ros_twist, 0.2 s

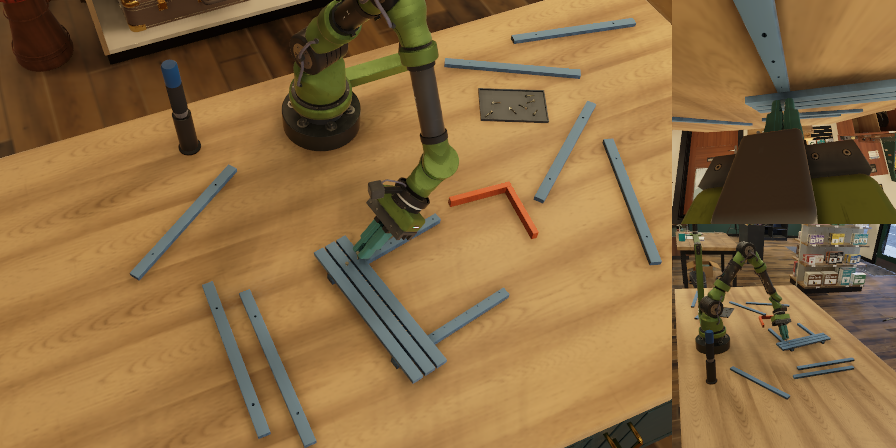R 366 -61 45, 9 -66 -74, 98 19 -6, 6. Camera 1026 -385 1171, -53 22 -82, 38 92 -1

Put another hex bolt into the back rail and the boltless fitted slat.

twist: {linear: {x: 0.000, y: 0.000, z: -0.010}, angular: {x: 0.00, y: 0.00, z: 0.00}}
gripper: {position: 0.007}
